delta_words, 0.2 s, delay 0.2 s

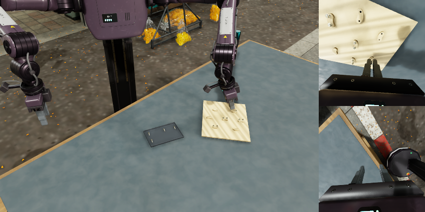R -425 616 687, 0 100 0, -23 0 97, 44. L 325 726 882, 33 94 4, -6 -3 100, 6. Base. Camera 772, 0 64 77, 100 1 0

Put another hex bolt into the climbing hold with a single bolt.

R right 0 tipaway 0 L left 1 down 13 close 6 B500500500
